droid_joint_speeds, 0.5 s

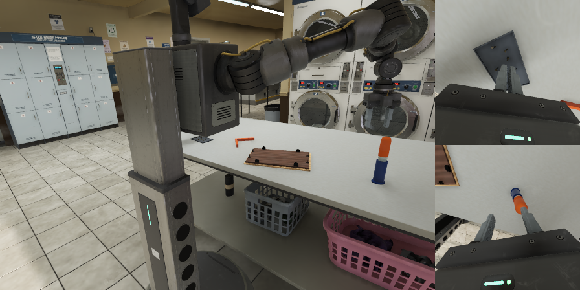R joints 120 49 -139 76 -71 25 -100, 546 -534 245, 0 0 -100, 54 -84 0, 56. L joints 84 44 -112 60 -65 9 -26, 579 488 51, 0 0 -100, 72 -70 0, 6. Torso joints 743. Base. Camera -520 -654 492, 70 63 -32, 66 -75 -5

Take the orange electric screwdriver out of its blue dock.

[-0.10, 0.00, 0.01, -0.27, -0.03, 0.05, -0.53, 0.49, 0.01, 0.00, -0.02, 0.00, 0.01, 0.01, 0.00, 0.86, 0.000, 0.000, 0.000, 0.000]
